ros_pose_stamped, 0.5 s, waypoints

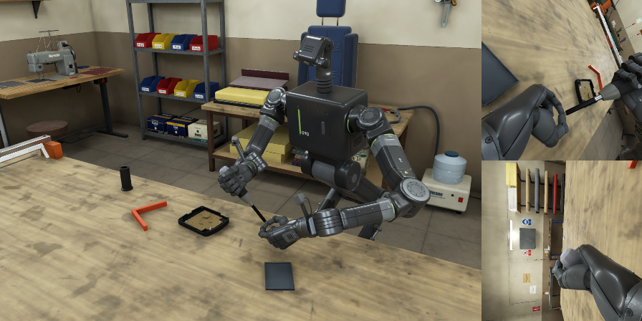R 644 119 240, 52 76 40, 83 -35 -43, 0, tips 35 64 103, 20 37 68, 5 36 69, -9 32 64, -21 30 63. L 552 166 65, -32 -92 -21, -84 18 50, 0, tips 17 -39 106, 19 -51 108, 7 -45 63, -10 -43 56, -22 -42 51. Base. Camera 1341 903 734, -63 -68 -39, -73 69 -2
right_pose: {position: {x: 0.6442, y: 0.1190, z: 0.2397}, orientation: {x: -0.533, y: -0.133, z: -0.624, w: 0.555}}
right_gripper: {position: 0.0000}
right_thumb: {thumb_x: 0.0348, thumb_y: 0.0638, thumb_z: 0.1028}
right_index: {index_x: 0.0199, index_y: 0.0373, index_z: 0.0684}
right_middle: {middle_x: 0.0055, middle_y: 0.0356, middle_z: 0.0685}
right_ring: {ring_x: -0.0091, ring_y: 0.0316, ring_z: 0.0644}
right_little: {little_x: -0.0215, little_y: 0.0299, little_z: 0.0625}
left_pose: {position: {x: 0.5521, y: 0.1662, z: 0.0653}, orientation: {x: 0.603, y: -0.491, z: 0.213, w: 0.591}}
left_gripper: {position: 0.0000}
left_thumb: {thumb_x: 0.0175, thumb_y: -0.0387, thumb_z: 0.1062}
left_index: {index_x: 0.0192, index_y: -0.0511, index_z: 0.1079}
left_middle: {middle_x: 0.0068, middle_y: -0.0448, middle_z: 0.0628}
left_ring: {ring_x: -0.0100, ring_y: -0.0427, ring_z: 0.0560}
left_little: {little_x: -0.0218, little_y: -0.0421, little_z: 0.0506}
base: {forward: 0.0000, left: 0.0000, turn_left: 0.000}

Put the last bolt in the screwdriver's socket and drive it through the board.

right_pose: {position: {x: 0.6453, y: 0.1198, z: 0.2413}, orientation: {x: -0.534, y: -0.130, z: -0.625, w: 0.555}}
right_thumb: {thumb_x: 0.0339, thumb_y: 0.0666, thumb_z: 0.1010}
right_index: {index_x: 0.0218, index_y: 0.0463, index_z: 0.0574}
right_middle: {middle_x: 0.0050, middle_y: 0.0436, middle_z: 0.0595}
right_ring: {ring_x: -0.0104, ring_y: 0.0426, ring_z: 0.0526}
right_little: {little_x: -0.0227, little_y: 0.0408, little_z: 0.0474}
left_pose: {position: {x: 0.5544, y: 0.1667, z: 0.0647}, orientation: {x: 0.671, y: -0.470, z: 0.316, w: 0.479}}
left_thumb: {thumb_x: 0.0188, thumb_y: -0.0447, thumb_z: 0.1024}
left_index: {index_x: 0.0202, index_y: -0.0460, index_z: 0.1046}
left_middle: {middle_x: 0.0067, middle_y: -0.0443, middle_z: 0.0632}
left_ring: {ring_x: -0.0101, ring_y: -0.0428, ring_z: 0.0559}
left_little: {little_x: -0.0214, little_y: -0.0421, little_z: 0.0505}
